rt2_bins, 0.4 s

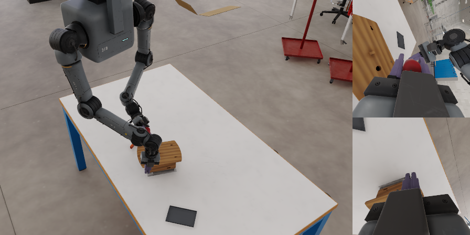R 421 -146 916, -15 -11 -98, -65 -74 18, 4. L 312 -18 999, 91 -31 -27, 2 -63 78, 39. Base. Camera 1274 -980 2277, -48 60 -64, 77 64 3

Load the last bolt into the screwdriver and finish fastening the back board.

0 129 129 135 128 128 128 231 124 133 131 128 128 128 254 128 128 128
